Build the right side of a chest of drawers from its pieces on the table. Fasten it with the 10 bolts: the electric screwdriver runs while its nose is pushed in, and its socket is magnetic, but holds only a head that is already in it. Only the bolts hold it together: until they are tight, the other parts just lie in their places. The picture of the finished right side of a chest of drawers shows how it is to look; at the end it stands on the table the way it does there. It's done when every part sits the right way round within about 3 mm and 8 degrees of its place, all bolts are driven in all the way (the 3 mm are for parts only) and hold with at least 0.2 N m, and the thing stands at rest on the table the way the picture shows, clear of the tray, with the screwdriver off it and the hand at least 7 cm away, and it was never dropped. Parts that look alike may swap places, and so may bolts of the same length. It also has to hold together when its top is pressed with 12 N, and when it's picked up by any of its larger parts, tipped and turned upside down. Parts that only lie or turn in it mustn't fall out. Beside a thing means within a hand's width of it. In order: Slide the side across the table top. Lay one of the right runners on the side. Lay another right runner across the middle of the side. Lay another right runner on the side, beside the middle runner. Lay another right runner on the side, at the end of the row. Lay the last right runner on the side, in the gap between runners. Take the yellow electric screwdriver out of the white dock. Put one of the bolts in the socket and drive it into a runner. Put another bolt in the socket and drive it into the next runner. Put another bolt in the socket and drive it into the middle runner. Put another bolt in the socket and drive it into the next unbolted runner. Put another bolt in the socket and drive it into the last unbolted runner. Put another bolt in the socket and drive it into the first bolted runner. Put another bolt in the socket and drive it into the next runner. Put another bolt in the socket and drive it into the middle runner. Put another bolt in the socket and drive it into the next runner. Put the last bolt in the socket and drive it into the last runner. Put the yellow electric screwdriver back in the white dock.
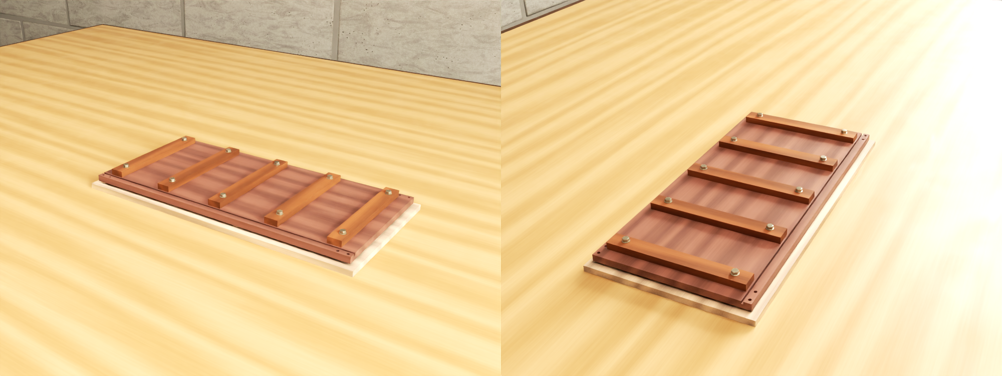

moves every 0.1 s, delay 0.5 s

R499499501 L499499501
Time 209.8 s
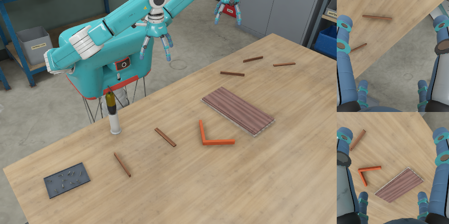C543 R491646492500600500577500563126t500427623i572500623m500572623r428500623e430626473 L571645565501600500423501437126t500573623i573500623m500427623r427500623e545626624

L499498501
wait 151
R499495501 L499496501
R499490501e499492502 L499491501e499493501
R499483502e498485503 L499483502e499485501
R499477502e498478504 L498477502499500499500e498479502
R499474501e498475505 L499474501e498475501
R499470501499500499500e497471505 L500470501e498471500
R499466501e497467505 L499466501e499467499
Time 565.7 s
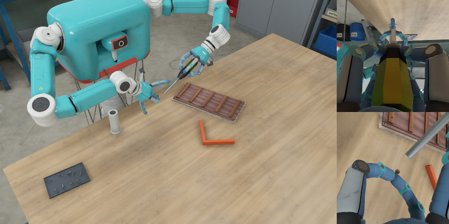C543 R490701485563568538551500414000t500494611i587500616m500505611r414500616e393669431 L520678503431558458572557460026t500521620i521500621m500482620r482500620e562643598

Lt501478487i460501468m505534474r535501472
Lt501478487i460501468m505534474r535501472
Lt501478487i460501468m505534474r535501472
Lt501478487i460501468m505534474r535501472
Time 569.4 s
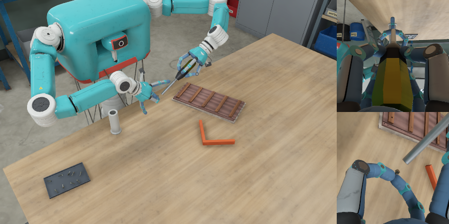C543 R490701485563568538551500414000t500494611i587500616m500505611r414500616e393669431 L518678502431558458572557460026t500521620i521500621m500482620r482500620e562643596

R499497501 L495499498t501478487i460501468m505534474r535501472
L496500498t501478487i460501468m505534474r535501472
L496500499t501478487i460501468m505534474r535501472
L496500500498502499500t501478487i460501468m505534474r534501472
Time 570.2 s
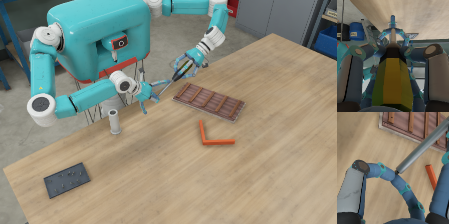C543 R490701485563568538551500414000t500494611i587500616m500505611r414500616e393669431 L514679500431558458572557460026t500521620i521500621m500482620r482500620e562643594

L499499501503497502500t501478487i460501468m505534474r534501472
L499499500510491506500t501478487i460501468m505534474r534501472
L499499500514488508500t501478487i460501468m505534474r534501472
L499498500515487509500t501478487i460501468m505534474r534501472
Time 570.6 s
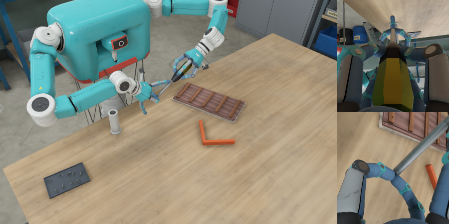C543 R490701485563568538551500414000t500494611i587500616m500505611r414500616e393669431 L513679500431558458572549451026t500521620i521500621m500482620r482500620e562644594

L499498500514488508500t501478487i460501468m505534474r534501472
Rm500497498 L499498501506495503500t501478487i460501468m505534474r534501472
L499498501496503498500t501478487i460501468m505534474r534501472
L499498501489509494500t501478487i460501468m505534474r534501472
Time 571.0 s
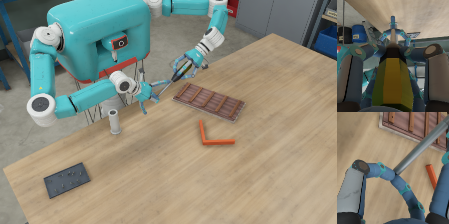C543 R490701485563568538551500414000t500494611i587500616m500505611r414500616e393669431 L514679500431558458572555458026t500521620i521500621m500482620r482500620e562644594

L499498500486512491500t501478487i460501468m505534474r534501472
Rt500502498 L499497500487511492500i460501468m505534474r534501472
L499497501490508494500i460501468m505534474r534501472
L499498501494504497500i460501468m505534474r534501472e500499501
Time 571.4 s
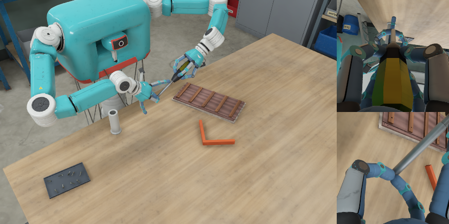C543 R490701485563568538551500414000t500494611i587500616m500505611r414500616e393669431 L514679500431559458571565474026t500521620i521500621m500482620r482500620e562642593

Lt501478487i460501469m505534475r534501473
Lt501478487i460501469m505534475r534501473
Li460501468m505534474r534501472
Li460501468m505534474r534501472
